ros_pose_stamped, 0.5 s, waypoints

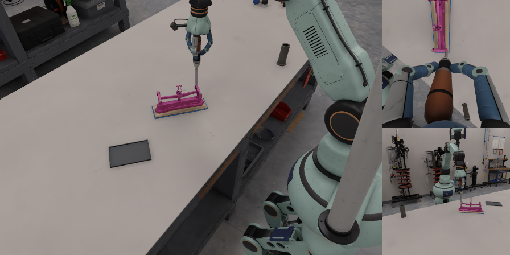R 556 -120 233, -1 6 -100, 39 -92 -6, 22, tips 0 -25 144, 15 8 142, -14 7 142. Base. Camera -14 659 836, 42 -54 -73, -79 -61 -1
pose: {position: {x: 0.5556, y: -0.1196, z: 0.2326}, orientation: {x: -0.980, y: -0.197, z: -0.001, w: 0.031}}
gripper: {position: 0.0223}
thumb: {thumb_x: 0.0000, thumb_y: -0.0248, thumb_z: 0.1441}
index: {index_x: 0.0149, index_y: 0.0075, index_z: 0.1422}
middle: {middle_x: -0.0143, middle_y: 0.0071, middle_z: 0.1417}
base: {forward: 0.0000, left: 0.0000, turn_left: 0.000}

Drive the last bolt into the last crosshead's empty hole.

pose: {position: {x: 0.5551, y: -0.1196, z: 0.2330}, orientation: {x: -0.980, y: -0.197, z: -0.005, w: 0.032}}
gripper: {position: 0.0072}
thumb: {thumb_x: 0.0000, thumb_y: 0.0041, thumb_z: 0.1273}
index: {index_x: -0.0041, index_y: -0.0086, index_z: 0.1272}
middle: {middle_x: 0.0047, middle_y: -0.0099, middle_z: 0.1267}
base: {forward: 0.0001, left: 0.0000, turn_left: 0.000}
